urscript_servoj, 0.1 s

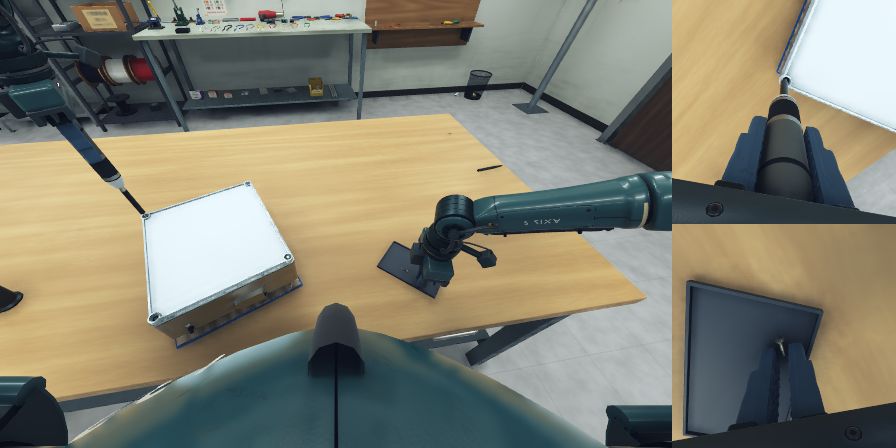R joints 92 46 -121 113 -101 62 169, 390 -199 18, 1 0 -100, -99 16 -1, 10. L joints 112 59 -102 70 -82 100 -39, 506 453 280, 0 0 -100, -76 -65 0, 29. Torso joints 354. Base. Head 0 48. Camera 107 0 521, 67 0 -74, 0 -100 0
servoj([1.6143, 0.7992, -2.1188, 1.9752, -1.7671, 1.0834, 2.9450]) # right
rq_move(232) # right
servoj([1.9586, 1.0372, -1.7859, 1.2267, -1.4322, 1.7514, -0.6850]) # left
rq_move(187) # left
set_torso([0.354])
set_base([0.000, 0.000, 0.0000])
set_head([0.0004, 0.8355])

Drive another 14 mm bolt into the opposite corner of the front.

servoj([1.5359, 0.7994, -2.0808, 1.9475, -1.8150, 1.0851, 2.9437]) # right
servoj([1.9335, 1.0466, -1.7862, 1.2418, -1.4378, 1.7272, -0.6801]) # left
rq_move(219) # left
set_torso([0.367])
set_base([0.000, 0.000, 0.0006])
